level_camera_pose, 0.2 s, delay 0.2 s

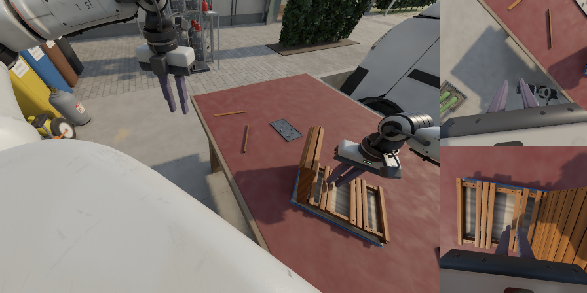R 404 481 242, 0 100 0, -87 0 50, 17. L -129 281 391, 0 100 0, 97 0 -26, 31. Base. Head 35 50. Camera 539, 0 77 64, 100 0 0
R601620310500600500413500550017 L468570348500600500597500474031 B500500500 E500500

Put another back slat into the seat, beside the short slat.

R602617313500600500413500549032
